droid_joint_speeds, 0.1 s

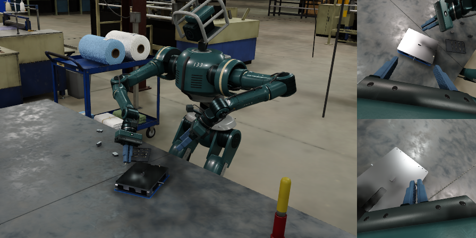R joints 75 9 -93 72 -123 40 -2, 594 100 100, 49 48 -73, 87 -32 37, 6. L joints -48 104 37 108 123 -41 -43, 475 298 209, 39 -54 -74, -81 -58 0, 90. Torso joints 373. Base. Camera 1499 1239 816, -68 -64 -34, -69 72 3

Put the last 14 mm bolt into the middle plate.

[-0.35, -0.39, 0.35, -0.91, 0.19, -0.76, 0.10, 1.00, 0.00, 0.00, 0.00, 0.00, 0.00, 0.00, 0.00, 0.18, 0.000, 0.000, 0.000, 0.00]
